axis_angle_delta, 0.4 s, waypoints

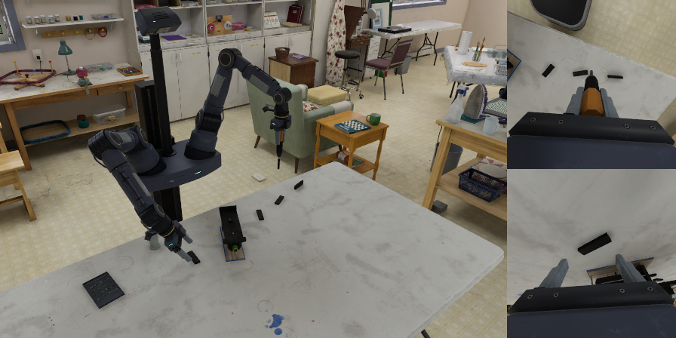R 579 -206 59, 20 49 -85, -86 50 9, 87. L 402 399 303, -1 0 -100, -25 97 0, 28. Base. Camera 1646 -680 1081, -70 52 -50, 59 81 1

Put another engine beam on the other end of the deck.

right position: -0.3 1.0 -1.7; rotation: 0.36 -0.26 0.90 26.2
left position: 0.0 0.0 0.1; gripper: 0.0
base: 0.0 0.0 0.0
